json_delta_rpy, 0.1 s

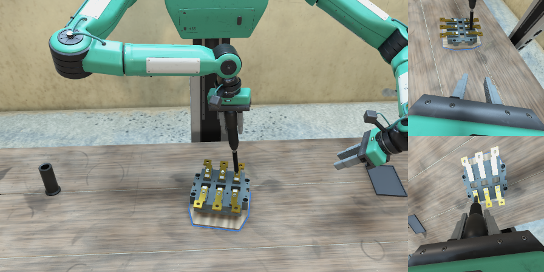R 442 28 252, 3 12 -99, -26 -96 -12, 35. L 545 315 210, -35 -60 -72, -87 49 1, 36. Camera 1298 -93 864, -80 4 -60, 5 100 0

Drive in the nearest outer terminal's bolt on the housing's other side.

{"right": {"grip": 0.00}}
